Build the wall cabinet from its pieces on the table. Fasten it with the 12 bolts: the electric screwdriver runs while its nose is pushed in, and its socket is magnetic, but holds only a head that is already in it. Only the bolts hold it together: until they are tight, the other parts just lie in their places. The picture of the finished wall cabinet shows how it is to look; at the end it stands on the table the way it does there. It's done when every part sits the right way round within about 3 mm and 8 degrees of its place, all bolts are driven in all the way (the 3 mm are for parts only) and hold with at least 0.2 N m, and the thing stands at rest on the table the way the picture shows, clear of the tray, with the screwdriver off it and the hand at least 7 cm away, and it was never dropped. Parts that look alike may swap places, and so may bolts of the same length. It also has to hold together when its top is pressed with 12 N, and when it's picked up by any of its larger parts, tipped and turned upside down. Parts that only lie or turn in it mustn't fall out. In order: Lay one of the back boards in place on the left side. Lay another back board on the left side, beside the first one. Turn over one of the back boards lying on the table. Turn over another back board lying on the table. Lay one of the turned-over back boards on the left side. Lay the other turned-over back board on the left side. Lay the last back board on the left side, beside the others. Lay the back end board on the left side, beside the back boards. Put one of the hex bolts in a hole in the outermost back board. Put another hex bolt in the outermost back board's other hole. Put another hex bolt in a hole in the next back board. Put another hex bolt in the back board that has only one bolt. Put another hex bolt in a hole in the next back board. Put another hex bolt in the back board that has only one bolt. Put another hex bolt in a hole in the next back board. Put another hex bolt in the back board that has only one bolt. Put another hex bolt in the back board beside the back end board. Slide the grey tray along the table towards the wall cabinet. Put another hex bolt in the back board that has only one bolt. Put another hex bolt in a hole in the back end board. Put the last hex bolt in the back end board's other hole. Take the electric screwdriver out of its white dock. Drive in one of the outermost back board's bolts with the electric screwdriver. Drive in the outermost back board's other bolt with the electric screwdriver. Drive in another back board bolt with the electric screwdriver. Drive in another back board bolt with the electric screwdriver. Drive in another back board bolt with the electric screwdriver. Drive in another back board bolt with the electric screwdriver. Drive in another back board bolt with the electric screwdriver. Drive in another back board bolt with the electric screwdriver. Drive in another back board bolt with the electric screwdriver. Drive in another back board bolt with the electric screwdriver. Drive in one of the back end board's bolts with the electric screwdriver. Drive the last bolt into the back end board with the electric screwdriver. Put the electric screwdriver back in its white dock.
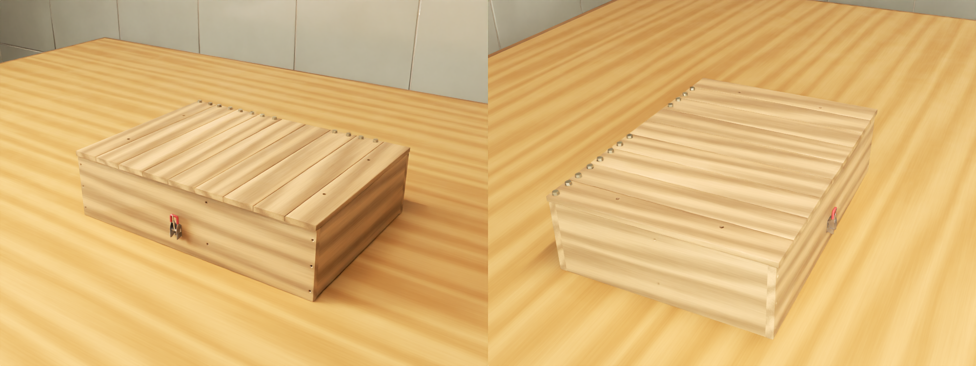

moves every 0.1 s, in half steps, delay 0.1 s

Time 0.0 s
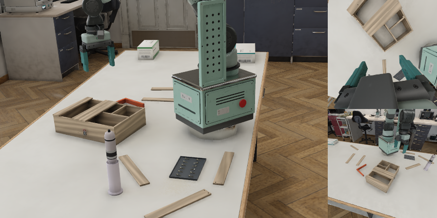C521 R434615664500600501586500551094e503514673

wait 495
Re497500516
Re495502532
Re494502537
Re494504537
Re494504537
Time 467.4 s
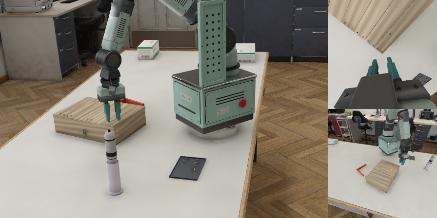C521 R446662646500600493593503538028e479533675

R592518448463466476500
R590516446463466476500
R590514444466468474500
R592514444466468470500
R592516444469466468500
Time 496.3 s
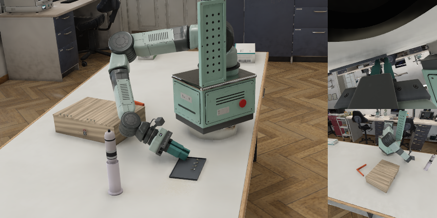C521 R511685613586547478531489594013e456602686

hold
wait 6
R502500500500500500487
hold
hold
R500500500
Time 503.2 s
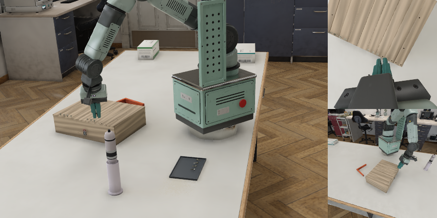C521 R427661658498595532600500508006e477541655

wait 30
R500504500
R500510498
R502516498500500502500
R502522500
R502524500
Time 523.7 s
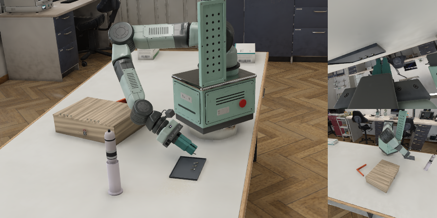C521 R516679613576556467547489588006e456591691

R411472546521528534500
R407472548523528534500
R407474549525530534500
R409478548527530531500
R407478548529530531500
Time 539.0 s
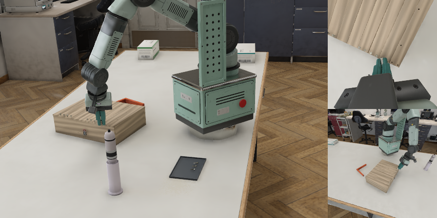C521 R431667656497594534600501507006e477544648

hold
hold
hold
hold
hold
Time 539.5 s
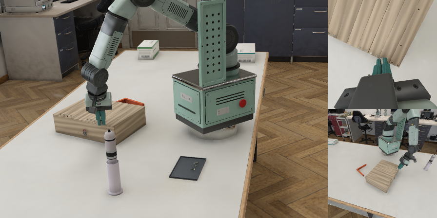C521 R431667656497594534600501507006e477544648

R498496500
hold
hold
hold
hold
hold
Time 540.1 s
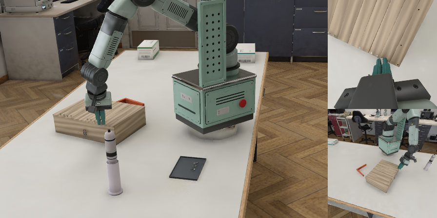C521 R431667656497594534600501507006e477544648

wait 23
R500500500502500502500
R500502500504500503500
hold
hold
hold
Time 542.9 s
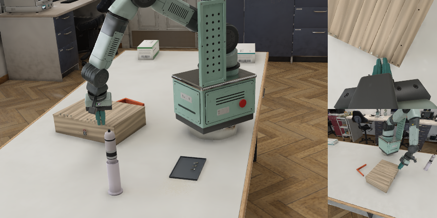C521 R431667656496593535600502507006e478544646

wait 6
R500502500502500500500
R500504500
R502504500
hold
R500504502
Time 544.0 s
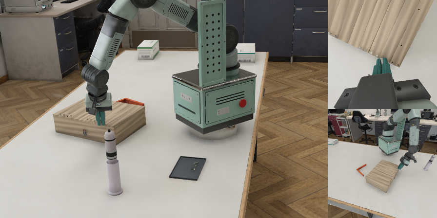C521 R431667656495593536600502507006e478545645

R500506502
hold
R500500500
hold
hold
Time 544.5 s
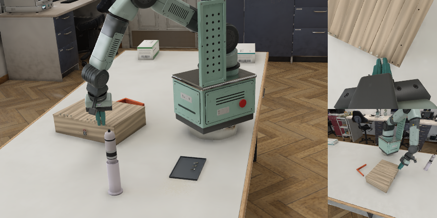C521 R431667656495593536600502507006e478545645

hold
hold
hold
hold
hold
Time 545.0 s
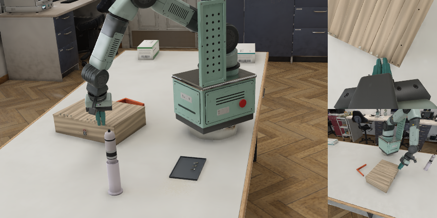C521 R431667656496593536600502507006e478545646

hold
hold
R500502500
hold
R500504500
hold
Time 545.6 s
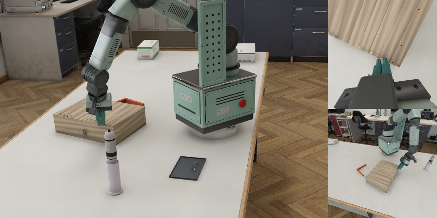C521 R431667656496593536600502507006e478545645

hold
hold
R500502502
hold
R502502500
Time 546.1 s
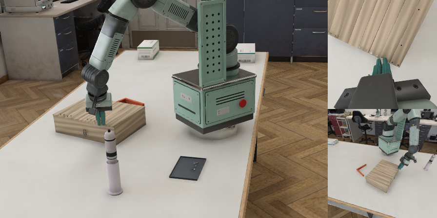C521 R431667656496593536600502507006e478545645

R502502498
R500502500
R500504500
hold
R500502500
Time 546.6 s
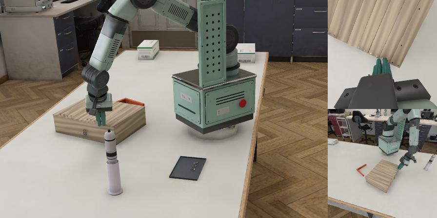C521 R431668656496593536600502507006e478545645

R500502500
R500504500
hold
R500504500
hold
R500506500
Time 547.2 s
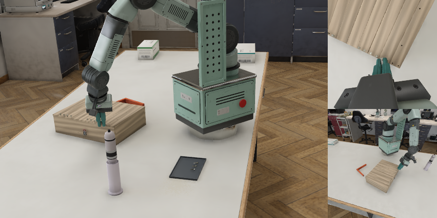C521 R431669656496593536600502507006e477546645

R500504500
hold
R500502500500500500500
R500500500
hold
hold
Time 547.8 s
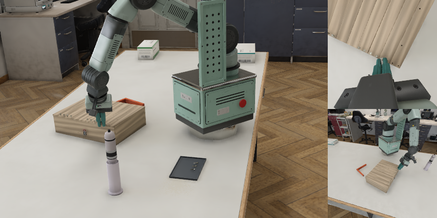C521 R431669656496593537600502507006e477546645

hold
hold
hold
hold
hold
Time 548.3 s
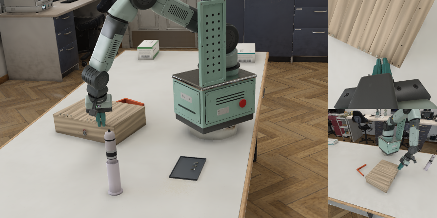C521 R431669656496593536600502507006e477546645

hold
hold
hold
hold
hold
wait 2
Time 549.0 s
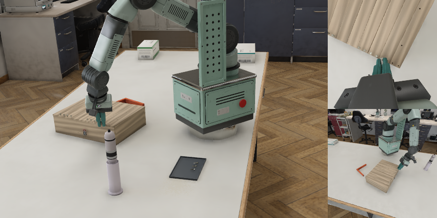C521 R431669656496593536600502507006e477546645

hold
hold
hold
hold
hold
hold
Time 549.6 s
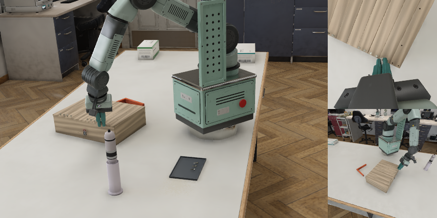C521 R431669656496593536600502507006e477546645

hold
hold
hold
hold
hold
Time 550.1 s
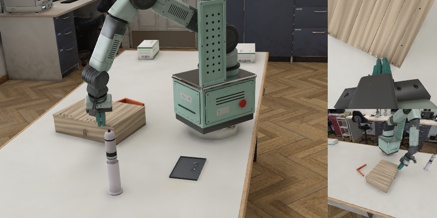C521 R431669656496593536600502507006e477546645

hold
hold
hold
hold
hold
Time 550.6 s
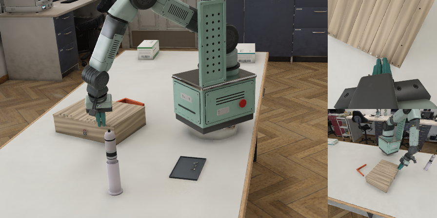C521 R431669656496593536600502507006e477546645

hold
hold
hold
hold
hold
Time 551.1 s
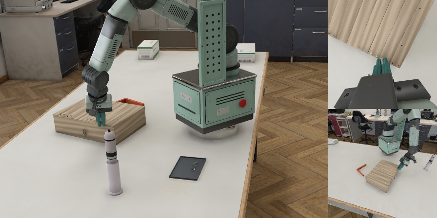C521 R431669656496593536600502507006e477546645

hold
hold
hold
hold
hold
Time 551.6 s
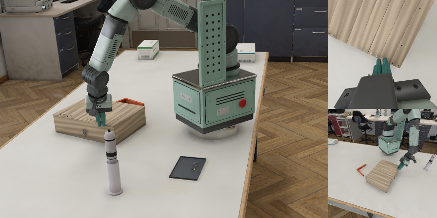C521 R431669656496593536600502507006e477546645

hold
hold
hold
hold
hold
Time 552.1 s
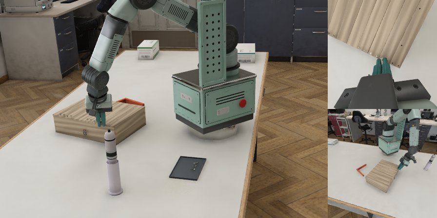C521 R431669656496593536600502507006e477546645

hold
hold
hold
hold
hold
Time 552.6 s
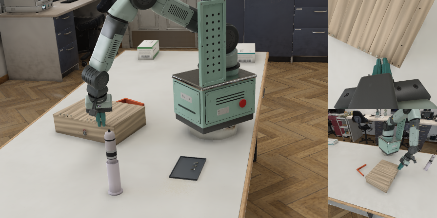C521 R431669656496593536600502507006e477546645

hold
hold
hold
hold
hold
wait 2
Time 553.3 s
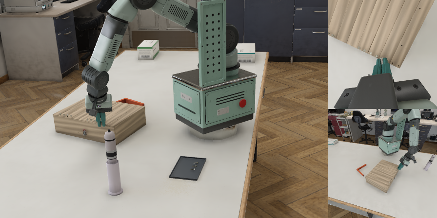C521 R431669656496593536600502507006e477546645

hold
hold
hold
hold
hold
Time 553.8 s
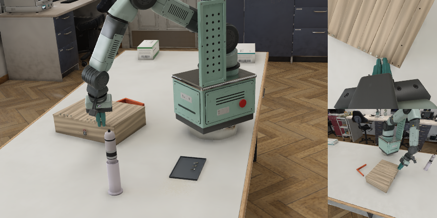C521 R431669656496593536600502507006e477546645

hold
hold
hold
hold
hold
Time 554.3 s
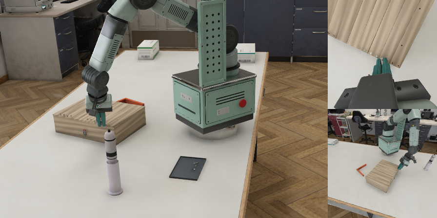C521 R431669656496593536600502507006e477546645

hold
hold
hold
hold
hold
hold
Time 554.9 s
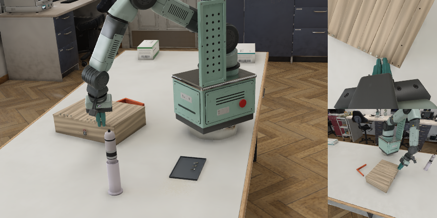C521 R431669656496593536600502507006e477546645

hold
hold
hold
hold
hold
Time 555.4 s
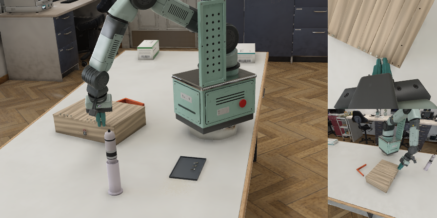C521 R431669656496593536600502507006e477546645

hold
hold
hold
hold
hold
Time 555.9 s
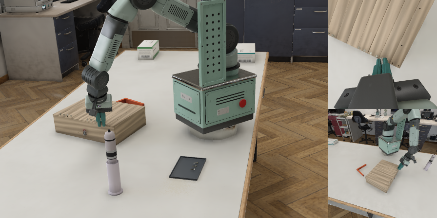C521 R431669656496593536600502507006e477546645

hold
hold
hold
hold
hold
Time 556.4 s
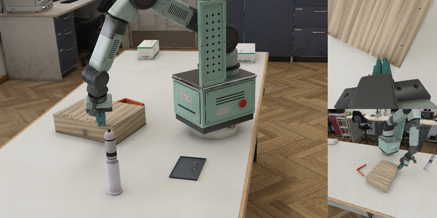C521 R431669656496593536600502507006e477546645

hold
hold
hold
hold
hold
hold
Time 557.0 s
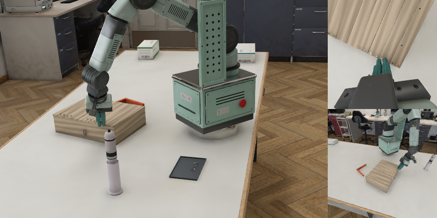C521 R431669656496593536600502507006e477546645

hold
hold
hold
hold
hold
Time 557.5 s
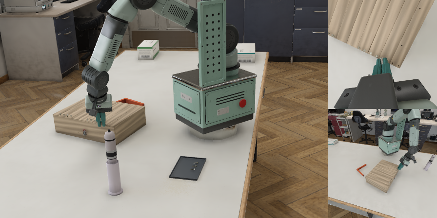C521 R431669656496593536600502507006e477546645

hold
hold
hold
hold
hold
